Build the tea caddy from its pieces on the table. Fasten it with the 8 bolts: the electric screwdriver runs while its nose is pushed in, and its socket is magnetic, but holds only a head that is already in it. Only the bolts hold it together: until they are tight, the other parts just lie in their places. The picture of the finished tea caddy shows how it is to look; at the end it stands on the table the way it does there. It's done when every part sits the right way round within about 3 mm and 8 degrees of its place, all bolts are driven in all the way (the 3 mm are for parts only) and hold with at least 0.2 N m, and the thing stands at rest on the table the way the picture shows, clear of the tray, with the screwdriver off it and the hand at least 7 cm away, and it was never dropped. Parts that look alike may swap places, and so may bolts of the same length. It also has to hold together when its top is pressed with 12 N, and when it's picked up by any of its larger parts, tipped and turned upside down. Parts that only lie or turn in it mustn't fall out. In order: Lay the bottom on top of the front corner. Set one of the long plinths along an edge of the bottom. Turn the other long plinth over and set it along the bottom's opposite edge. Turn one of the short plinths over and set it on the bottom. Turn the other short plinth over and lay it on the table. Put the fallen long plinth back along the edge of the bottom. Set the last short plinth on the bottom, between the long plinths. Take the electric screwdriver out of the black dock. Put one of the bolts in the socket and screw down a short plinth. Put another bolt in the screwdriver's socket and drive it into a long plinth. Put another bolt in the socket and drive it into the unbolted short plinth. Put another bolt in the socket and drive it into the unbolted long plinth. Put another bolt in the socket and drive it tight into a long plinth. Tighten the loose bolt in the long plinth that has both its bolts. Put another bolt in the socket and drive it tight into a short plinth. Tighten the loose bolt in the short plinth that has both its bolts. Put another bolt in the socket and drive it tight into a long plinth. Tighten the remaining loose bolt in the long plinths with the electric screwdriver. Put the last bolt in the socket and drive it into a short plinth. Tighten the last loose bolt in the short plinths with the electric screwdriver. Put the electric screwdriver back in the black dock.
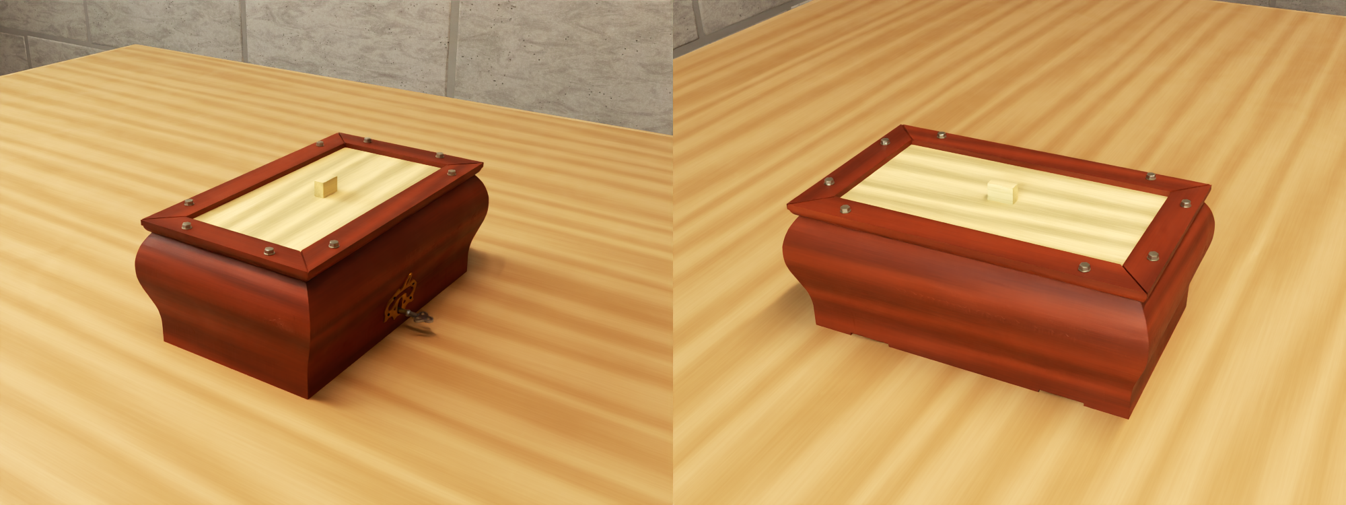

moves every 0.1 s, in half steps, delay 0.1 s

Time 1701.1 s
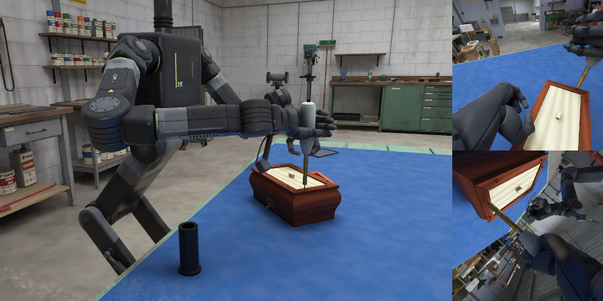C514 R563541447600506505494519598000t518566616i521578626m504542622r488559620l471565609e438531422 L556567495483588455407501536002t517465606i518441608m507456574r490459566l479461560e520561597

hold
hold
hold
hold
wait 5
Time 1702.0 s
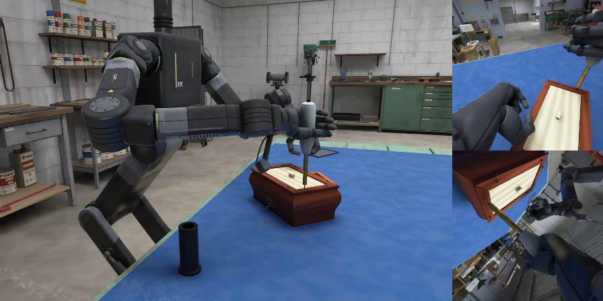C514 R563541447600506505494519598000t518566616i521578626m504542622r488559620l471565609e438531422 L556567495483588455407501536002t517465606i518441608m507456574r490459566l479461560e520561597

hold
hold
Rl501499500
hold
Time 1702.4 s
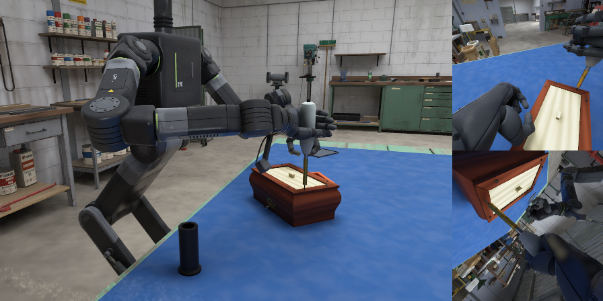C514 R563541447600506505494519598000t518566616i521578626m504542622r488559620l472565609e438531422 L556567495483588455407501536002t517465606i518441608m507456574r490459566l479461560e520561597

hold
hold
R497500503
R497502503
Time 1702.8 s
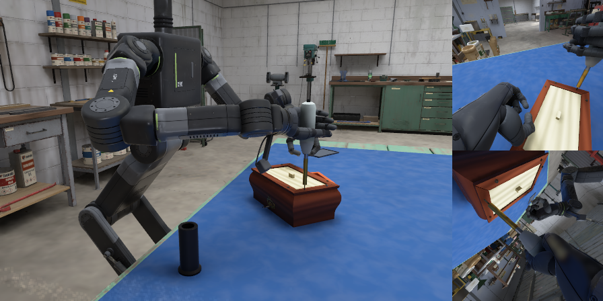C514 R563541447600506505494519598000t518566616i521578626m504542622r488559620l472564609e438531422 L556567495483588455407501536002t517465606i518441608m507456574r490459566l479461560e520561597

R497502503
R497502503
R497502503
R497502503
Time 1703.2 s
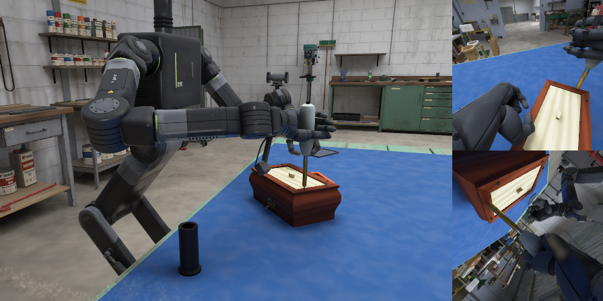C514 R562542447600506505494519598000t518566616i521578626m504542622r488559620l472564609e438532422 L556567495483588455407501536002t517465606i518441608m507456574r490459566l479461560e520561597

R499500503
Rl499500500
R497498503
hold
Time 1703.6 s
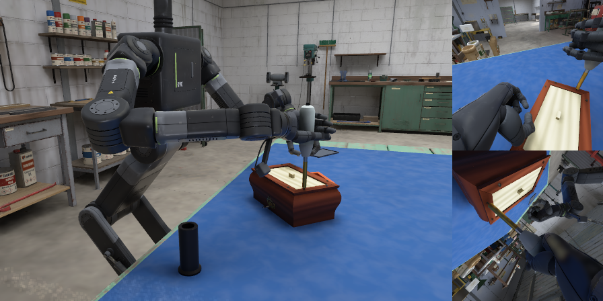C514 R562543447600506505494519598000t518566616i521578626m504542622r488559620l471565609e438532422 L556567495483588455407501536002t517465606i518441608m507456574r490459566l479461560e520561597

hold
R498498501l501500500
R500498500
R501498502
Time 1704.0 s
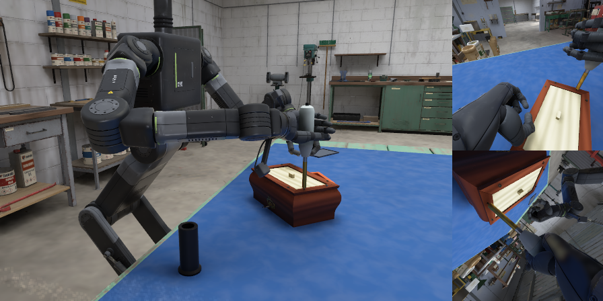C514 R562543447600506505494519598000t518566616i521578626m504542622r488559620l472565609e438532422 L556567495483588455407501536002t517465606i518441608m507456574r490459566l479461560e520561597

R501496504l500499500
hold
R500496504
R498496505
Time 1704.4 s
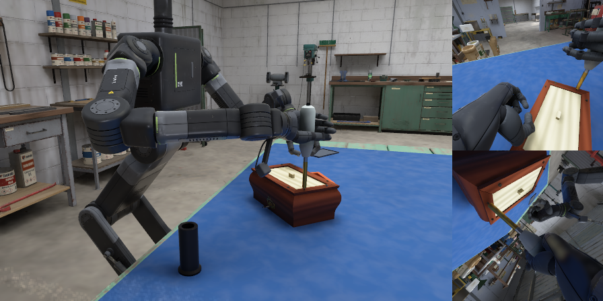C514 R562543447600506505494519598000t518566616i521578626m504542622r488559620l471565609e438532422 L556567495483588455407500536002t517465606i518441608m507456574r490459566l479461560e520561597

R496496506
hold
R496496501
hold
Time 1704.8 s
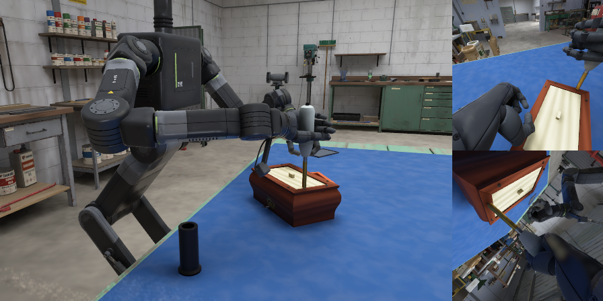C514 R562543448600506505494519598000t518566616i521578626m504542622r488559620l471564609e438532422 L556567495483588455407501536002t517465606i518441608m507456574r490459566l479461560e520561597

R497498499l501500500
hold
R500496500
R501496502
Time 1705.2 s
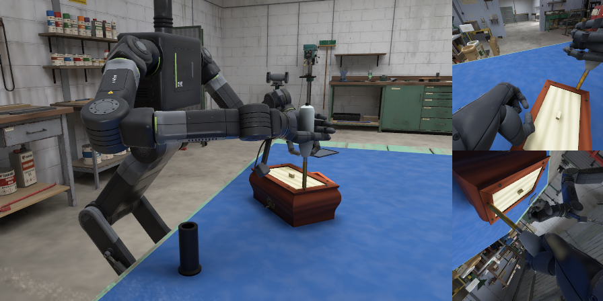C514 R562543447600506505494519598000t518566616i521578626m504542622r488559620l472565609e438532422 L556567495483588455407501536002t517465606i518441608m507456574r490459566l479461560e520561597

R500496504
hold
hold
hold
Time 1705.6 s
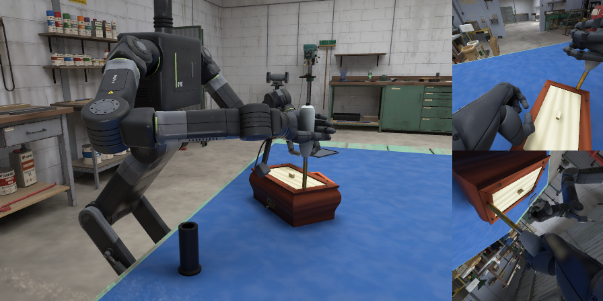C514 R562543447600506505494519598000t518566616i521578626m504542622r488559620l472565609e438532422 L556567495483588455407501536002t517465606i518441608m507456574r490459566l479461560e520561597

hold
Rl500499500
hold
hold
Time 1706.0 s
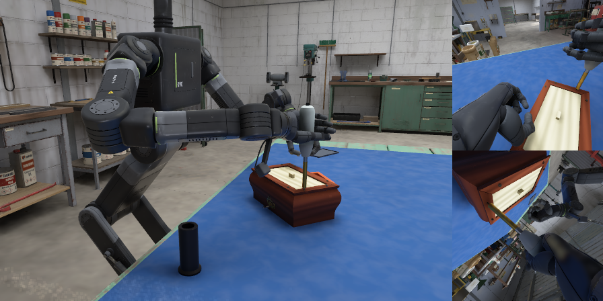C514 R562543447600506505494519598000t518566616i521578626m504542622r488559620l472565609e438532422 L556567495483588455407501536002t517465606i518441608m507456574r490459566l479461560e520561597

hold
hold
hold
hold
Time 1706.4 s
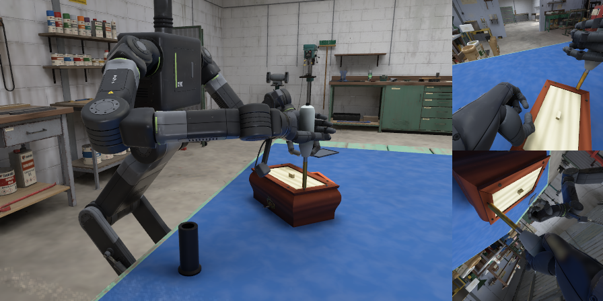C514 R562543447600506505494519598000t518566616i521578626m504542622r488559620l472564609e438532422 L556567495483588455407501536002t517465606i518441608m507456574r490459566l479461560e520561597

hold
hold
hold
Rl499500500
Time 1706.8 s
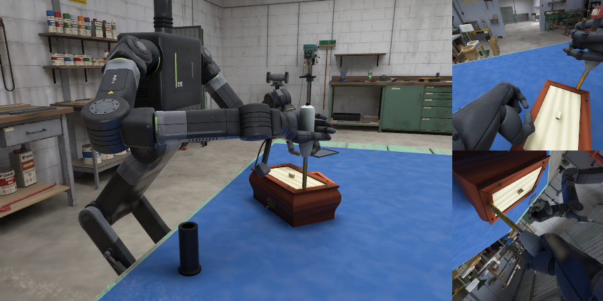C514 R562543447600506505494519598000t518566616i521578626m504542622r488559620l472564609e438532422 L556567495483588455407501536002t517465606i518441608m507456574r490459566l479461560e520561597

hold
hold
hold
Rl501500500
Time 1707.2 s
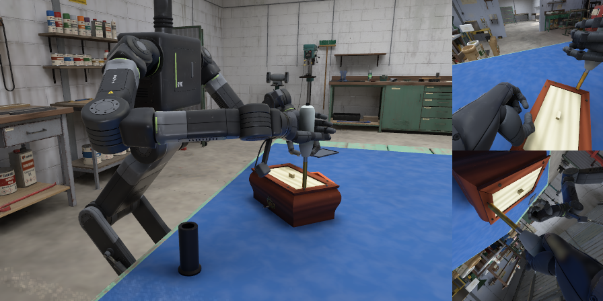C514 R562543447600506505494519598000t518566616i521578626m504542622r488559620l471565609e438532422 L556567495483588455407501536002t517465606i518441608m507456574r490459566l479461560e520561597

hold
hold
hold
hold
hold
